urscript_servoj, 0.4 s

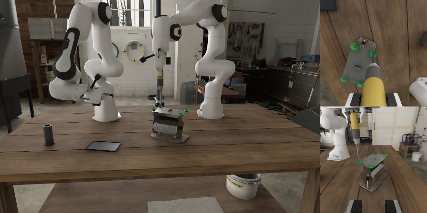R joints -20 1 -2 154 67 91 23, 395 -286 227, 0 99 -14, 100 0 0, 30. L joints 17 -18 37 133 12 61 -56, 323 -26 337, -1 0 -100, -98 21 1, 32. Camera 1491 -138 473, -96 9 -27, 9 100 1
servoj([-0.3521, 0.0141, -0.0293, 2.6918, 1.1648, 1.5946, 0.4017]) # right
rq_move(158) # right
servoj([0.2924, -0.3069, 0.6390, 2.3238, 0.2094, 1.0726, -0.9695]) # left
rq_move(154) # left

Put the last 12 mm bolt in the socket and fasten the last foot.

servoj([0.2935, -0.3074, 0.6382, 2.3363, 0.2105, 1.0595, -0.9732]) # left
rq_move(253) # left
